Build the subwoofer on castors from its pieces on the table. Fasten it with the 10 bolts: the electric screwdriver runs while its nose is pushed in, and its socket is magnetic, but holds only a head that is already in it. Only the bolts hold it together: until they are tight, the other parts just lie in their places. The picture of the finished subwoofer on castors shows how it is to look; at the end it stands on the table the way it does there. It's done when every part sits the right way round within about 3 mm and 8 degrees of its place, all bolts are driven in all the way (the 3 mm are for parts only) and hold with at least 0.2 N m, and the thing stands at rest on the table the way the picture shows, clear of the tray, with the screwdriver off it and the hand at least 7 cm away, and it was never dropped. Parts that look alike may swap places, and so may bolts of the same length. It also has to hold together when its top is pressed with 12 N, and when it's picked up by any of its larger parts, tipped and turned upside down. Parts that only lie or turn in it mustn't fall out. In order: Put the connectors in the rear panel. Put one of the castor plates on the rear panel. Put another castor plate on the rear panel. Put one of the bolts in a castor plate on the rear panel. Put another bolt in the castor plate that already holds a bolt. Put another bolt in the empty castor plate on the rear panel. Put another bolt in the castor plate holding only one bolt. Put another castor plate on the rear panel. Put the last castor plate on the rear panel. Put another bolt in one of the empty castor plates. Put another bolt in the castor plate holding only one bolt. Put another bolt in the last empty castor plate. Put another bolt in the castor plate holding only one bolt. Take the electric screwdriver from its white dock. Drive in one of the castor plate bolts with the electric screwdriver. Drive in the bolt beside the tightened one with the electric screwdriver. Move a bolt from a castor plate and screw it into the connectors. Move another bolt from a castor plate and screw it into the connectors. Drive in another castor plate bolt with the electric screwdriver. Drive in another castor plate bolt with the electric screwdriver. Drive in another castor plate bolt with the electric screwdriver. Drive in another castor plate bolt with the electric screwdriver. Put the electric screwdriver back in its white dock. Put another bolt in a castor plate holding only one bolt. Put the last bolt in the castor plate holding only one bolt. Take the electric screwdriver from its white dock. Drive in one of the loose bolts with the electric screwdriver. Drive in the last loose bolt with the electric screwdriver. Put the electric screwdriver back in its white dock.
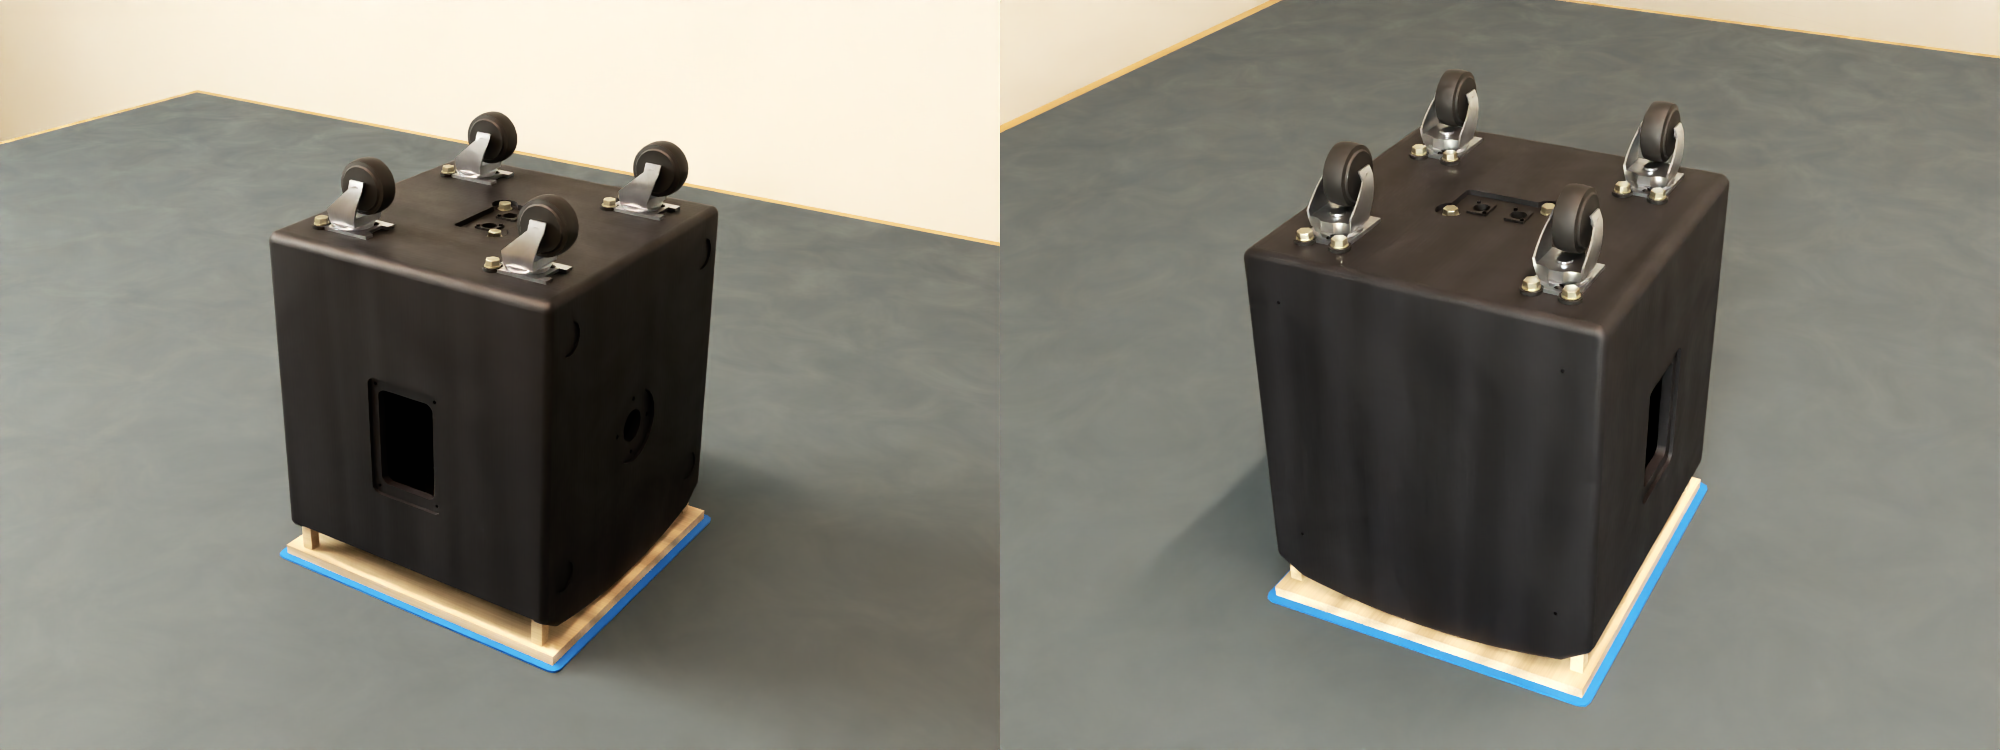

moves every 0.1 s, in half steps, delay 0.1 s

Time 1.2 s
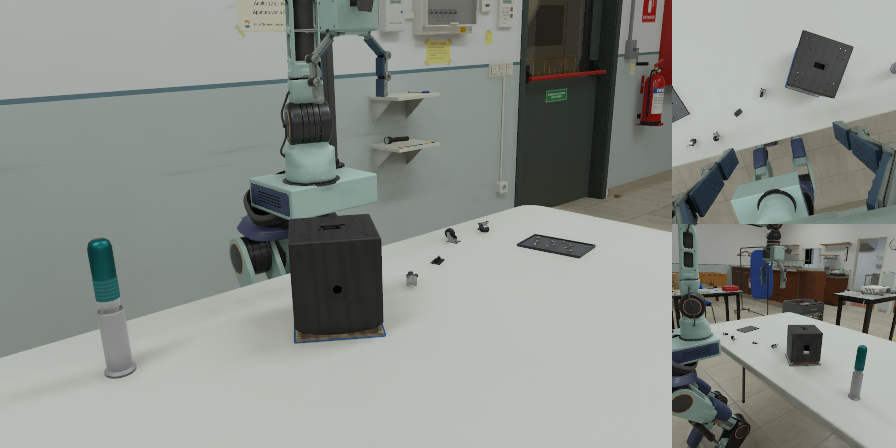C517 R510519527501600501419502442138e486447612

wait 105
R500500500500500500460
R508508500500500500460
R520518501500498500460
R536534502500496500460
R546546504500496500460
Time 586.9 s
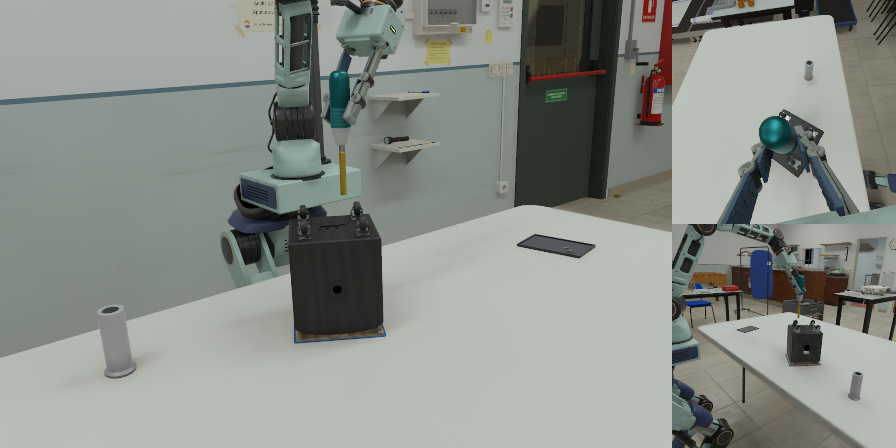C517 R503522492465582456422501563035e482457597

R495536486
R500532494
R502520498
R500508500
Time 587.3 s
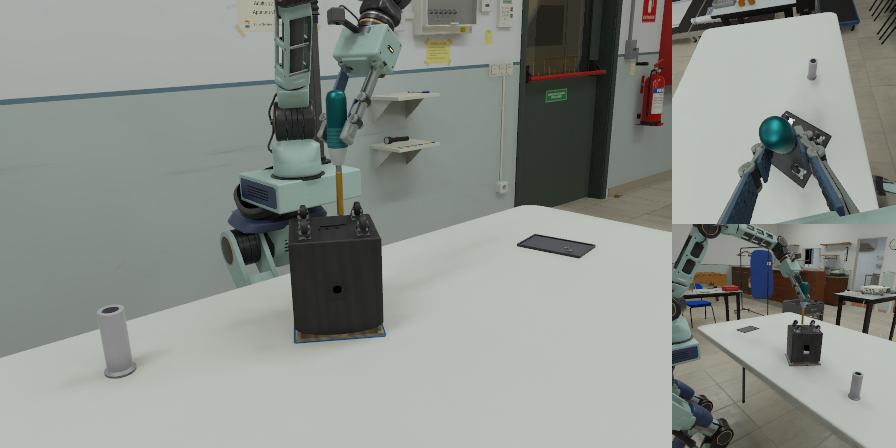C517 R502528489465582455422501563035e482458595

hold
hold
hold
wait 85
R500484502
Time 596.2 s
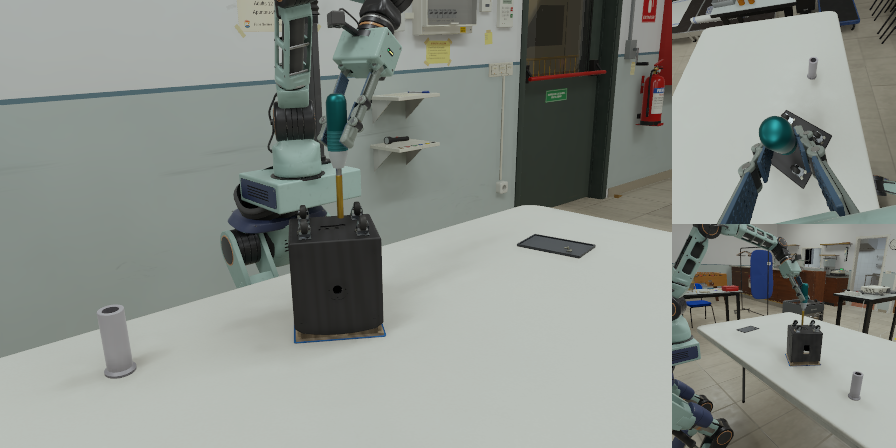C517 R502529489465582455422501563035e482458594

R502464506
R511454519
R522456535
R535472552
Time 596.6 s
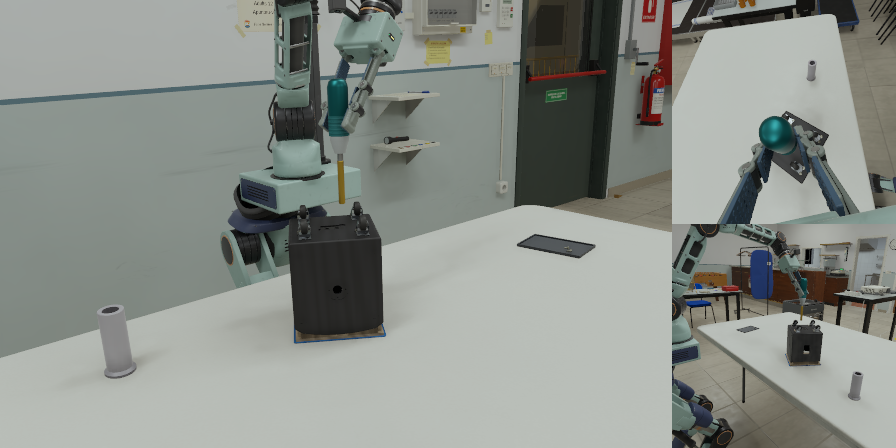C517 R503522492465582455422501563035e482457596

R541488562
R533514548
R517538523
R504544504
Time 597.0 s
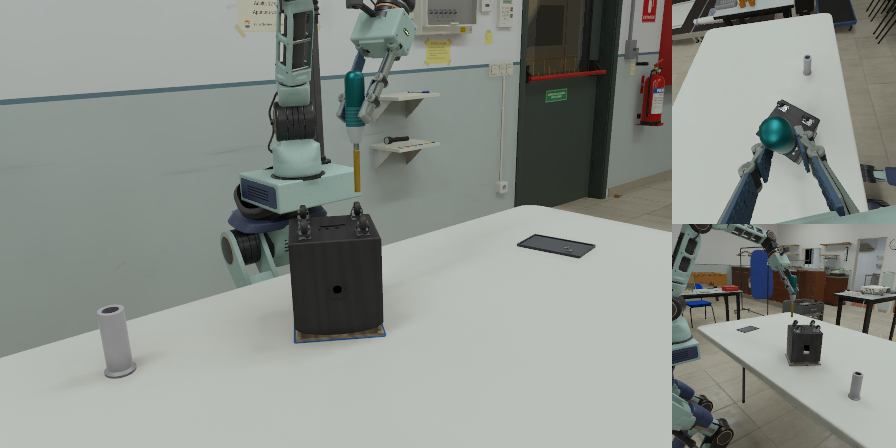C517 R511522503465582454422501563035e484454603

R500534498
R500518498
hold
hold
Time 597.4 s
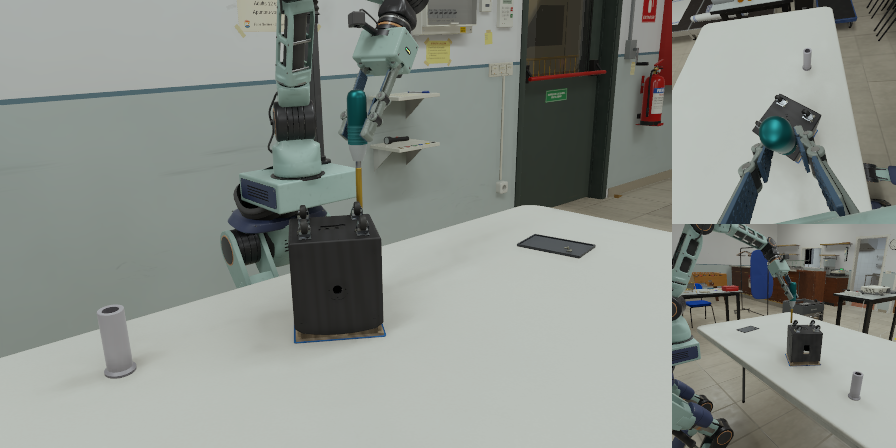C517 R511529502465582455422501563035e484455602

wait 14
R500500504
R500502504
R500504504
R500504502
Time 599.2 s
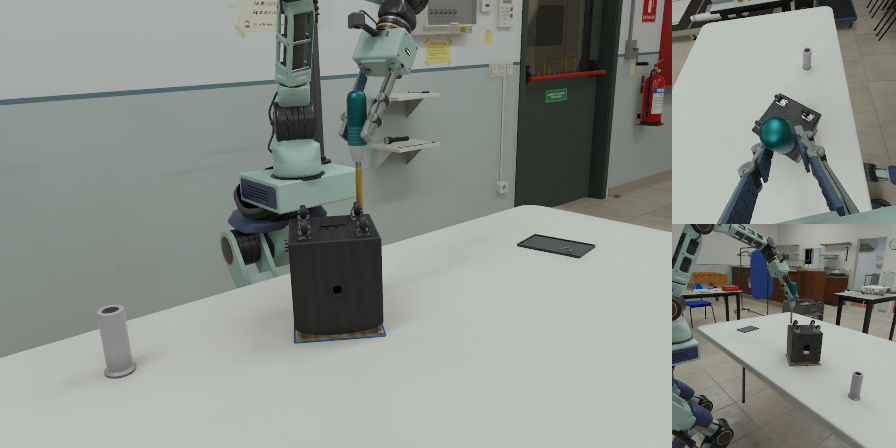C517 R511529503465582455422501563035e484454602

R500504500
R502502500
R500500500
R498498500
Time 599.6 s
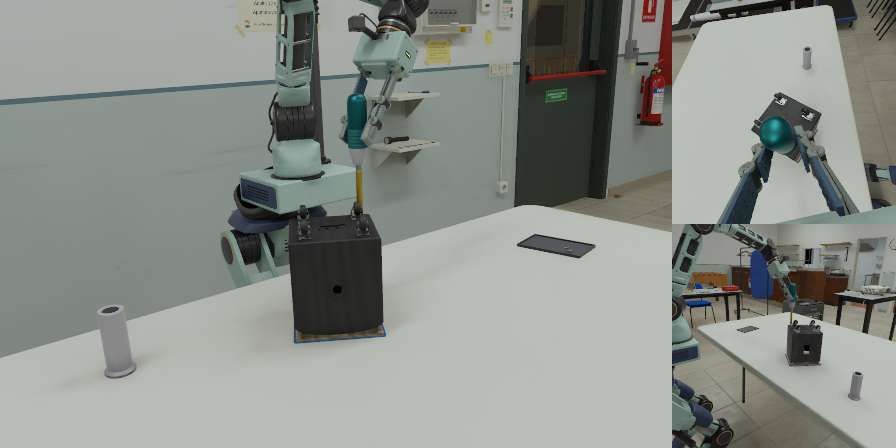C517 R511531503465582455422501563035e484455602

R496498498
R498498496
hold
R502500498
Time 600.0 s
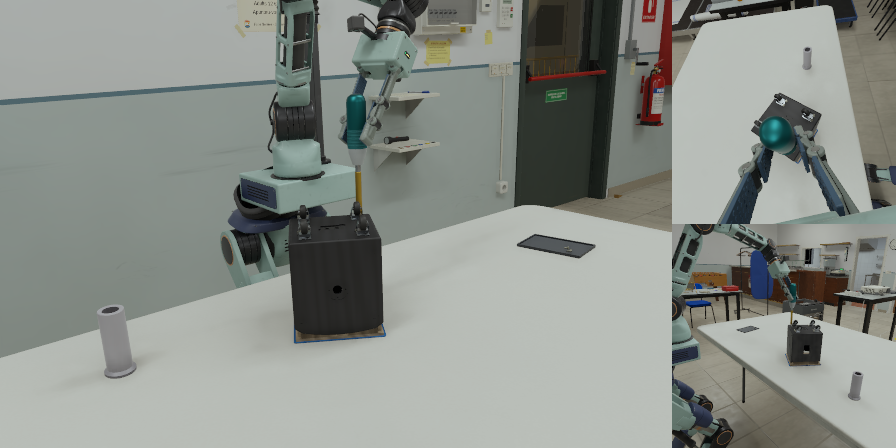C517 R511531502465582455422501563035e484455602

R504500500
R504498500
R504498502
R504498502
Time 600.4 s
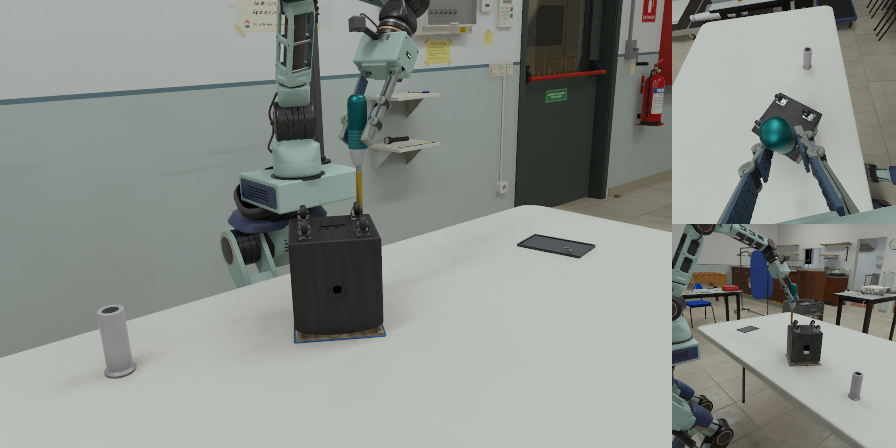C517 R511531502464582455422501563035e484455601

hold
R500500504
R498500504
R496500502
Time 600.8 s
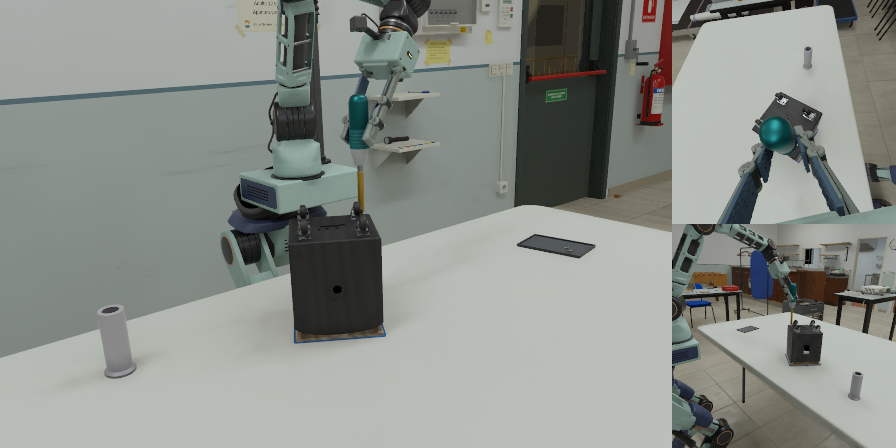C517 R511531502465582455422501563035e484455601

R496498500
hold
R500498498
hold
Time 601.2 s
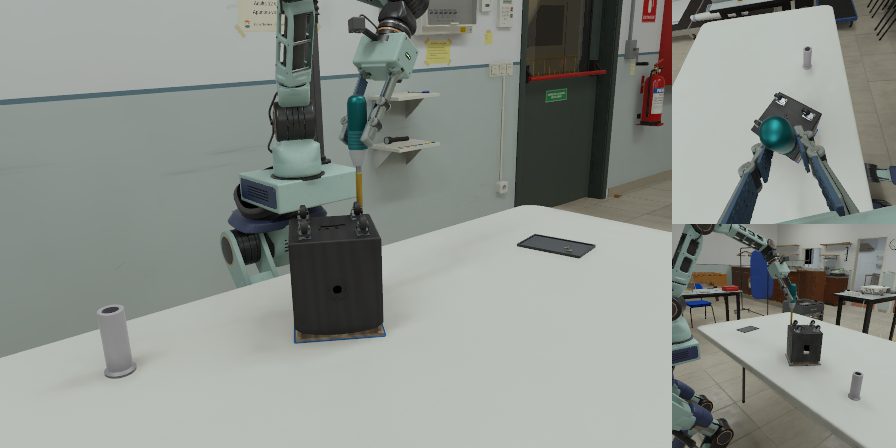C517 R511531503465582455422501563035e484455601

R502498500
R502498502
hold
hold
